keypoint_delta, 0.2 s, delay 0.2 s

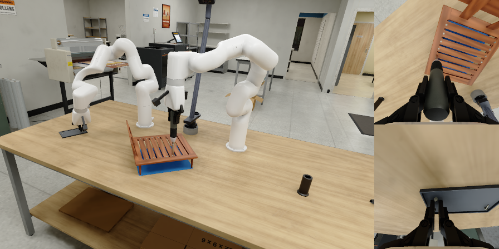R -640 613 1338, -21 93 31, -83 0 -56, 7. L -39 368 962, -1 100 -1, -58 0 82, 32. Camera 646, 2 38 92, 100 -5 0

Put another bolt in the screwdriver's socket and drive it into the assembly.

R494491498519500505506500510 L500499500518500474482500526
